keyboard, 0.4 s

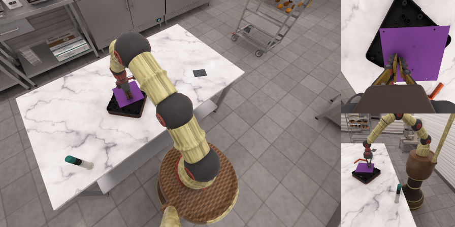R -298 875 623, 0 100 0, -47 0 88, 6. Base. Camera 989, 0 88 48, 100 0 0

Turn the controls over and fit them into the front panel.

> d5 f2 w3 q16 x5
